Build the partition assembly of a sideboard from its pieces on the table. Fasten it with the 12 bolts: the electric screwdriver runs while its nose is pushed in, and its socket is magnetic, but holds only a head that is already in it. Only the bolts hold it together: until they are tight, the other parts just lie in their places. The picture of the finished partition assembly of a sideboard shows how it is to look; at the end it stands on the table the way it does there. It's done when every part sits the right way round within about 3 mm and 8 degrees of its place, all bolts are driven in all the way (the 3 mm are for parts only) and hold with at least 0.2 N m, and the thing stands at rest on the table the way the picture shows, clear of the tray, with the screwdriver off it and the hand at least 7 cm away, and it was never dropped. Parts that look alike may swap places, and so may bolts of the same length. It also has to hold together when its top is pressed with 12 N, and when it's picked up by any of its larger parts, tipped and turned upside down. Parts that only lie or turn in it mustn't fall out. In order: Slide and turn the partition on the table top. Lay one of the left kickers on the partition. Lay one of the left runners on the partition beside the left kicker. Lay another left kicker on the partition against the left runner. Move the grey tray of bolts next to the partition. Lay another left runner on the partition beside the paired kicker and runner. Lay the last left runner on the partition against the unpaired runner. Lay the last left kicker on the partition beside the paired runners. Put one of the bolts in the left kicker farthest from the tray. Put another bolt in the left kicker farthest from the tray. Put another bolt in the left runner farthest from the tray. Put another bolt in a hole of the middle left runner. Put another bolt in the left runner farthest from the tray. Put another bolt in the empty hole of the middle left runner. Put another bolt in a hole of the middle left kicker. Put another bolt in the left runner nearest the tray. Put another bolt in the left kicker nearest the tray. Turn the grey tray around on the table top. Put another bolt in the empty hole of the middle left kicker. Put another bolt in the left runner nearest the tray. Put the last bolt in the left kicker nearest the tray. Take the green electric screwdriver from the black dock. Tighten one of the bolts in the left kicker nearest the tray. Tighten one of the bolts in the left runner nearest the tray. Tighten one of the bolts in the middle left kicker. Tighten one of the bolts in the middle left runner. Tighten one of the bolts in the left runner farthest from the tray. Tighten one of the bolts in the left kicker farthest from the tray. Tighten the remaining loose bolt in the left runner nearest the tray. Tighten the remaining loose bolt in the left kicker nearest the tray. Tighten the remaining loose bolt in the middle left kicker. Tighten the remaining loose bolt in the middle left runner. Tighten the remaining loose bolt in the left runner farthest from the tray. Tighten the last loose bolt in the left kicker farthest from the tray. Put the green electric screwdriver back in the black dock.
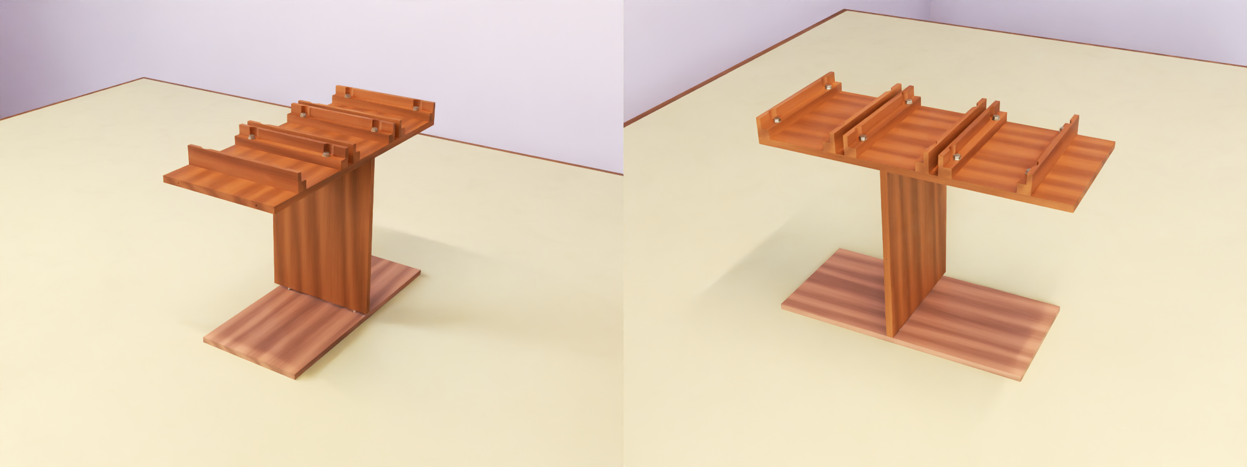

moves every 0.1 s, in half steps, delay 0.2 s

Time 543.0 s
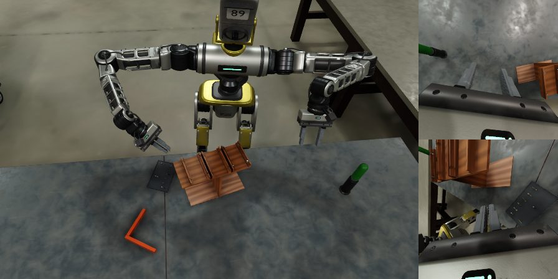C553 R467737420569572489433556451006e402686493 L599710406498591458400500505050e656670474

R542434481551542509500e519462442
R551452472549542510500
R564470466547544511500
R577488462545544512500
R582500462543546513500
